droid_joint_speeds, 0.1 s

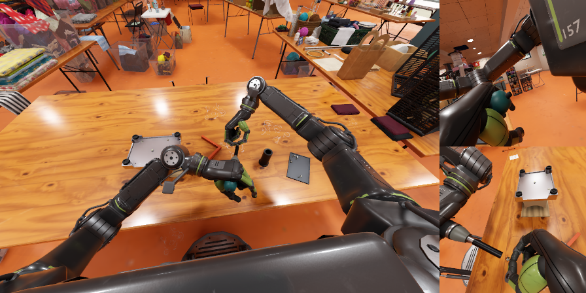R joints 64 28 -57 69 103 -105 -18, 432 -130 169, -70 -11 -70, 16 94 -31, 0, tips 19 41 105, 20 54 106, 6 45 63, -10 43 56, -22 42 51. L joints 31 20 -50 117 100 -63 -31, 229 -100 206, -48 -52 -71, 6 79 -62, 20, tips 14 -22 124, 15 -71 125, 6 -44 74, -10 -37 71, -22 -33 68. Torso joints 410. Base. Head -8 52. Camera 98 -11 612, 61 -8 -79, -14 -99 0

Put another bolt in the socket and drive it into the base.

[0.00, 0.00, 0.00, 0.00, 0.00, 0.00, 0.00, 1.00, 0.000, 0.000, 0.000, 0.000, 0.000, 0.000, 0.000, 0.000, 0.000, 0.000, 0.000, 0.000, 0.000, 0.000, 0.000, 0.00, 0.00, 0.00, 0.00, 0.00, 0.00, 0.00, 0.80, 0.002, 0.000, 0.011, 0.000, 0.000, 0.000, 0.000, 0.000, 0.000, 0.000, 0.000, 0.000, 0.000, 0.000, 0.000, 0.000, 0.000, 0.000, 0.00, 0.00, 0.00]
